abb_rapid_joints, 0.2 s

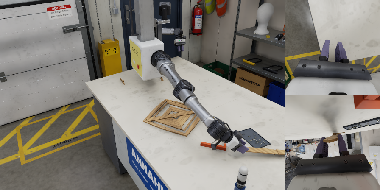R joints 95 101 -128 19 -8 62 -81, 123 -982 62, 71 -30 -64, 38 92 -1, 30. L joints 91 67 -88 116 115 -73 -53, 439 255 109, -8 -49 -87, -99 17 0, 20. Torso joints 144. Base. Camera -586 -1646 896, 26 82 -51, 94 -34 -6
T_ROB_R: MoveAbsJ [94.9,100.7,-128.0,18.7,-8.2,61.6,-80.9], vmax, fine, tool0;
T_ROB_R: g_MoveTo 30.3;
T_ROB_L: MoveAbsJ [90.8,66.7,-88.0,115.8,114.9,-73.5,-53.5], vmax, fine, tool0;
T_ROB_L: g_MoveTo 20.2;
Set_torso [143.9];
Set_base [0.0,0.0,0.0];

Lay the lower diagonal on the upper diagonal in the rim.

T_ROB_R: MoveAbsJ [83.5,104.7,-116.4,28.5,-8.5,57.1,-80.7], vmax, fine, tool0;
T_ROB_R: g_MoveTo 0.0;
T_ROB_L: MoveAbsJ [90.8,66.6,-87.9,115.8,115.0,-73.6,-53.4], vmax, fine, tool0;
